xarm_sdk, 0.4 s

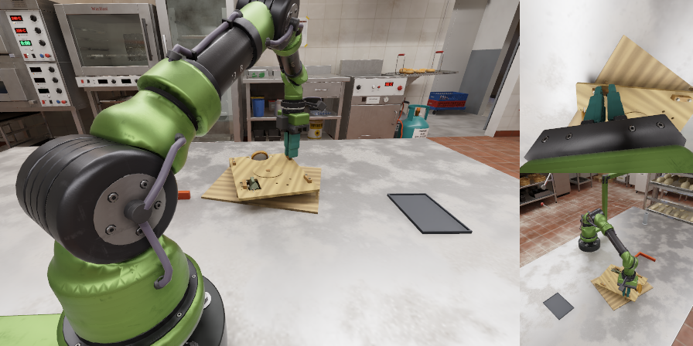R 511 -237 58, 0 -1 -100, -90 -43 0, 11. Camera -174 -122 314, 90 -2 -43, -3 -100 -1
arm.set_servo_cartesian([511.4, -237.1, 58.4, 179.9, -0.3, -64.3])
arm.set_gripper_position(100)

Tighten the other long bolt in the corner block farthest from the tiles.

arm.set_servo_cartesian([510.2, -238.1, 58.3, 179.9, -0.3, -64.4])
arm.set_gripper_position(172)
